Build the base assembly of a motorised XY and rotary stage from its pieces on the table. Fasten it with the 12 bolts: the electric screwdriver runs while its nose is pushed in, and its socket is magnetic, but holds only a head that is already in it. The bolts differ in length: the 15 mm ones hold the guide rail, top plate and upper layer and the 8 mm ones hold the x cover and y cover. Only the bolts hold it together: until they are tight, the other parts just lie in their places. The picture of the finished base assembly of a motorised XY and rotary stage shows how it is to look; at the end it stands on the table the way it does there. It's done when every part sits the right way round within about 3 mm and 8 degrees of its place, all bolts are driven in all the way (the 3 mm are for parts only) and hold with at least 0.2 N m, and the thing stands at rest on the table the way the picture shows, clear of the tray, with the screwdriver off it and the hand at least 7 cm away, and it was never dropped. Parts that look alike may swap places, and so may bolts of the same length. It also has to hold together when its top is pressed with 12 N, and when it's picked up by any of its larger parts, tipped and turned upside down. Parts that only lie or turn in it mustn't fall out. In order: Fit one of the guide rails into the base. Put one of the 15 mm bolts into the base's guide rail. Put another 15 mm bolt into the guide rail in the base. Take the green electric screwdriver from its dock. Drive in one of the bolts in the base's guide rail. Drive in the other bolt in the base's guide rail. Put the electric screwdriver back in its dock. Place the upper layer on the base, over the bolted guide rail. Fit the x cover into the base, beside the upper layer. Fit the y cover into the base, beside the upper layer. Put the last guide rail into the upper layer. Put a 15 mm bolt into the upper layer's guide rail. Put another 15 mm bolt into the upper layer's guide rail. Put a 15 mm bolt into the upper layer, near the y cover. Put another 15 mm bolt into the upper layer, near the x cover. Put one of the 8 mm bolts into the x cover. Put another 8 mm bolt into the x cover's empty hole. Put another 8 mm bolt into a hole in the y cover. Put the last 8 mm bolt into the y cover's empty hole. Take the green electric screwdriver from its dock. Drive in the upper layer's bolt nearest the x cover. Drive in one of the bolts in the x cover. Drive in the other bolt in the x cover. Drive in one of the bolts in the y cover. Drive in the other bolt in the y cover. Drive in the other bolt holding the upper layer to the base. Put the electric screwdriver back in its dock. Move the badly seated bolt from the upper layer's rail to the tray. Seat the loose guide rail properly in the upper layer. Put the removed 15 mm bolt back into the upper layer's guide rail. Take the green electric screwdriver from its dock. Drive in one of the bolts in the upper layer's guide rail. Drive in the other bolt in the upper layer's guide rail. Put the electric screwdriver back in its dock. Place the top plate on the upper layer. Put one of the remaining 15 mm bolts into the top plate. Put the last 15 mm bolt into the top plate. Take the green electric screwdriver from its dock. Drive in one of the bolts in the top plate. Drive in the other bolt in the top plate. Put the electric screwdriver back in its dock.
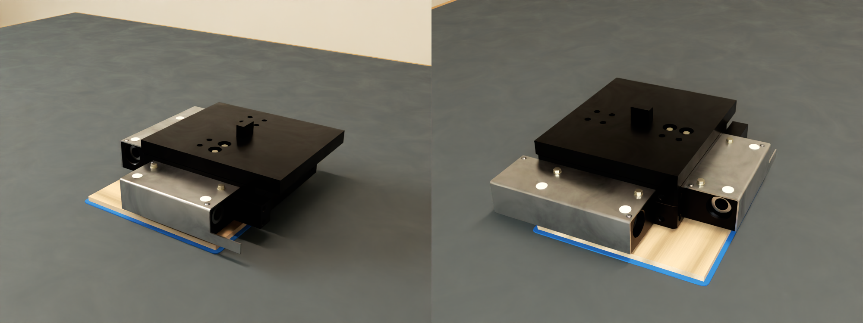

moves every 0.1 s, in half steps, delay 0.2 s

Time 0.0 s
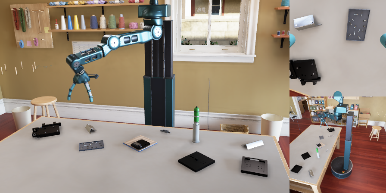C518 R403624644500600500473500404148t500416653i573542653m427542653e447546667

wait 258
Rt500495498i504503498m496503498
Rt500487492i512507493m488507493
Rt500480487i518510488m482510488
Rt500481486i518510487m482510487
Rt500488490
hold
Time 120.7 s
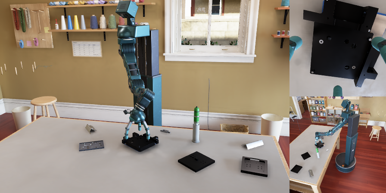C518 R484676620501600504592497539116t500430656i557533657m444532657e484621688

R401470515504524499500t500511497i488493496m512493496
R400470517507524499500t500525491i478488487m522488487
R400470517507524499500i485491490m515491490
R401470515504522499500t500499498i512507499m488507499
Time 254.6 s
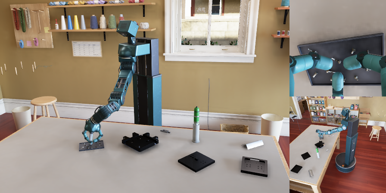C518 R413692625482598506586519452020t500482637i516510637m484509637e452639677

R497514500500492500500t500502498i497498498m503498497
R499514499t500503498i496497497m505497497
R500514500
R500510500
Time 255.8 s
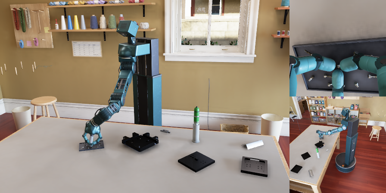C518 R413696625481598505588519456010t500487637i512507636m489507636e452641678

R500504500
R501506501
Rt500501500m501500500
Rt500505500i496498500m504498500
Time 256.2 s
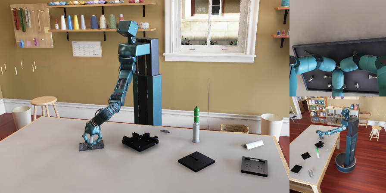C518 R413696625481598505588519456010t500487636i512507636m489507636e452641678

R500506500
Rt500504501m504498500
Rt500503501i501501500m500500499
R500506500t500503501m500500499
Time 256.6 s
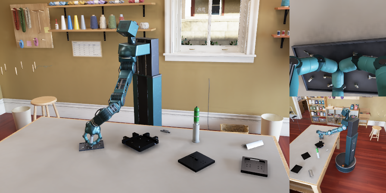C518 R413696625481598505588519456003t500491635i510506636m491505637e452641678

Rt500499501i498499499m502499499
Rt500500499i495497497m505497497
Rm506497497
Ri495497497
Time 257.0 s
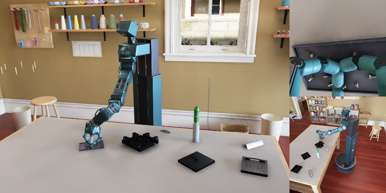C518 R413696625481598505588519456002t500494635i510506636m491505636e452641678

hold
hold
hold
hold
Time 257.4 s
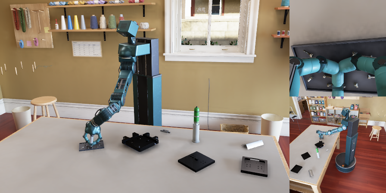C518 R413696625481598505588519456001t500493634i509505636m492505636e452641678

R499502501
R499496501
R499492501
R500488500
R500490500
R500494500
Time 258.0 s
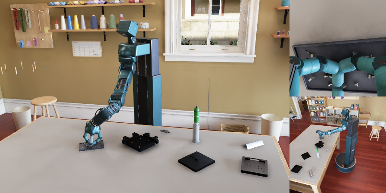C518 R413696625481598505588519456001t500493634i509505636m492504636e452641679

hold
hold
hold
hold
hold
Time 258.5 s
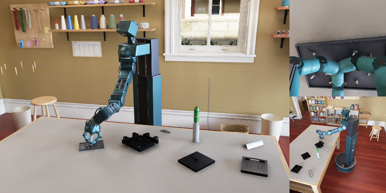C518 R413694625481598505588519456001t500493634i509505636m492504636e452641679

R500498500
R497492500499500496500
R491482502496502493500
R481482503494504487500m503497497
R473488505490506480500
R466492506487506474500
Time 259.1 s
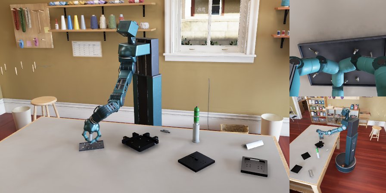C518 R412692625485599504588515455001t500493634i509505636m492504636e451641679

R461494508486508469500
R461496508486508469500
R463496506486508469500
R467500505487506474500i497497497m503497497
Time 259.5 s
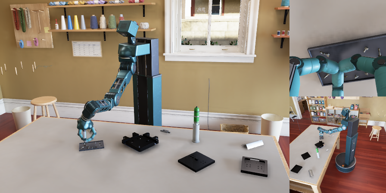C518 R406691626504600496587495451001t500493634i509505636m492504636e442641681

R473504505490506480500t500502499i497497497m503497497
R481514506494504487500i497497497
R487520503496502493500i497497497
R491520502i497497497
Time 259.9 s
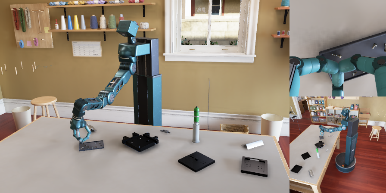C518 R400691627520597487582476448001t500493634i509505636m492504636e432638683

R494514502i497497497
R496508501i497497497
R497504503i497497497
R496502504i497497497m503497497
